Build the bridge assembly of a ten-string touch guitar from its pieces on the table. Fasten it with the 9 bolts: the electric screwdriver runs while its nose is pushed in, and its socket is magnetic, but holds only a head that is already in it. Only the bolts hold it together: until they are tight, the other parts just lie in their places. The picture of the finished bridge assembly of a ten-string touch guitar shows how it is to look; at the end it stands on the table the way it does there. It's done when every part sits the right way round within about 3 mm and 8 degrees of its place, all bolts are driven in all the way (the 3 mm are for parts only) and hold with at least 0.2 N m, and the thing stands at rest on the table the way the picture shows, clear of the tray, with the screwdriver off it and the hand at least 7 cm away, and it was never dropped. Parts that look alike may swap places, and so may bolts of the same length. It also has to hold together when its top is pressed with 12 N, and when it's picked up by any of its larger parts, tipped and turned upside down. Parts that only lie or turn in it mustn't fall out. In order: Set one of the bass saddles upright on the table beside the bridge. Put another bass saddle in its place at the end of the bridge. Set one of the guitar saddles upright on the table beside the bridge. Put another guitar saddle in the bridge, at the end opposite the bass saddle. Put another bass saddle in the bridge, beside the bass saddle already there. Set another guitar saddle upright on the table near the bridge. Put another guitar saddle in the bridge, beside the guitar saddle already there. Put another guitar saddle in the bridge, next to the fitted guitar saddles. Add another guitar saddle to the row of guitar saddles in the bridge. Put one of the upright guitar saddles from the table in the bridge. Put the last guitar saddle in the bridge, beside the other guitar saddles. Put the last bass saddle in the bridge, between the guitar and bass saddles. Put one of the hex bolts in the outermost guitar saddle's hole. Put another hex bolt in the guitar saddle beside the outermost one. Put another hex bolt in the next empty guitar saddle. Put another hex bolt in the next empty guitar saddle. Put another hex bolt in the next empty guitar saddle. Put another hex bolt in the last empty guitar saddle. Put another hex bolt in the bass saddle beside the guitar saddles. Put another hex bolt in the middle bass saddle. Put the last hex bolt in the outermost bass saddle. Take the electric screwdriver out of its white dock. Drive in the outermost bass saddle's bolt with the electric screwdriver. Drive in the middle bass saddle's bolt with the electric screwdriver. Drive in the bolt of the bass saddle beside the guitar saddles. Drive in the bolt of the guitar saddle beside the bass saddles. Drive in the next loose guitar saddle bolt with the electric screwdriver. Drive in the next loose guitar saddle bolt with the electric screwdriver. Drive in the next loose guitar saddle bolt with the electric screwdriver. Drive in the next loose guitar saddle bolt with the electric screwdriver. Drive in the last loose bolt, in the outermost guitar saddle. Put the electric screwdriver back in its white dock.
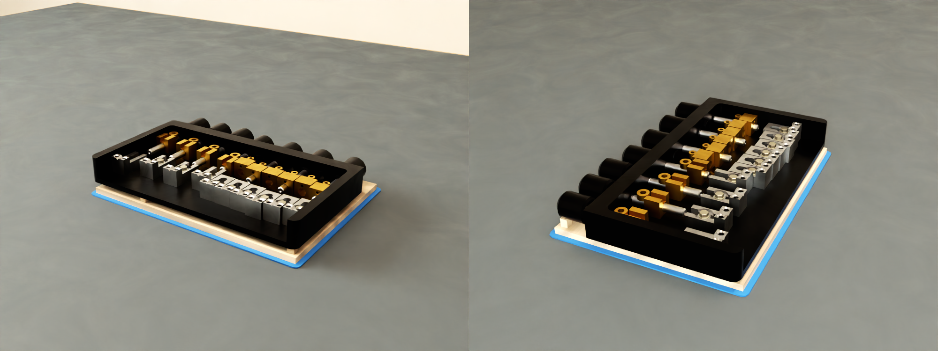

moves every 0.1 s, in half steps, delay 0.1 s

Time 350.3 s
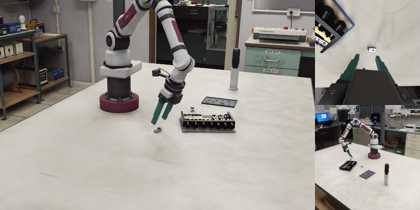C520 R504626556469591526436501423051

hold
hold
R500500500500502500500
hold
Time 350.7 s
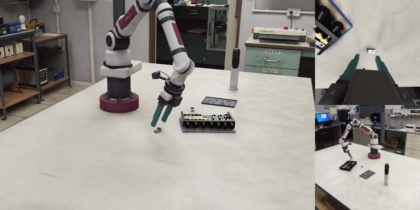C520 R504628556469591526436500423051

R500500500500500500500
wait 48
R500502500
R500508500500498500500
R500512500500496500500
